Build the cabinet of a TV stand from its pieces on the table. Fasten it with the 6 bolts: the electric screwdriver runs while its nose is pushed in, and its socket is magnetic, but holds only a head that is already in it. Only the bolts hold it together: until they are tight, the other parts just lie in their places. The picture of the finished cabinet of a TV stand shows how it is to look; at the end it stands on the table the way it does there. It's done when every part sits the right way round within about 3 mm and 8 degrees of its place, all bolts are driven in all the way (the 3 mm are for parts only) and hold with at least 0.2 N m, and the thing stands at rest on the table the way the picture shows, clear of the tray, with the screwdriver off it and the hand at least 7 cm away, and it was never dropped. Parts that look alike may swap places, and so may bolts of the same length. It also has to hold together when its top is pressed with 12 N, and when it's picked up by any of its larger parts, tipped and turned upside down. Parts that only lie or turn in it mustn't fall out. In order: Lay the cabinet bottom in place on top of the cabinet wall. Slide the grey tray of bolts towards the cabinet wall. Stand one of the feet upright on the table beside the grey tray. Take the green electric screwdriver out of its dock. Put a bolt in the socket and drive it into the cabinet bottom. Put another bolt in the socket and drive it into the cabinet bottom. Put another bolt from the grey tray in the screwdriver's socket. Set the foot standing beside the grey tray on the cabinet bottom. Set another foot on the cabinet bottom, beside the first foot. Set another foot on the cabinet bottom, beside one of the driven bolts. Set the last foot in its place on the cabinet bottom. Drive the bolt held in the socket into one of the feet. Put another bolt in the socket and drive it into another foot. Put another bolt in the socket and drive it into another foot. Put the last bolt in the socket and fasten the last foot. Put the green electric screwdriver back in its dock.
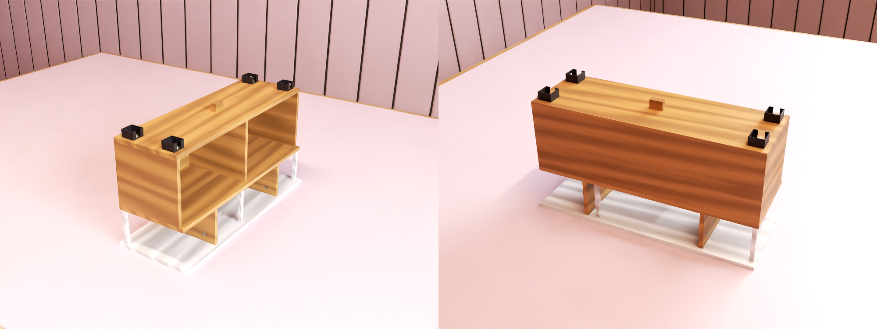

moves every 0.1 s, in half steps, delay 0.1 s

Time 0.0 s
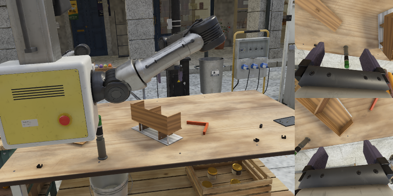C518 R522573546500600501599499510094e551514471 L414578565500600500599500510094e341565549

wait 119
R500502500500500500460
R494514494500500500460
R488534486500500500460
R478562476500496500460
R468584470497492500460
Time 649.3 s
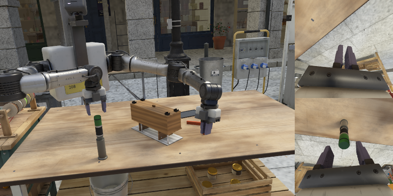C518 R435596512499600501591500541060e374547456 L556621491486598485574500432009e534568575

done
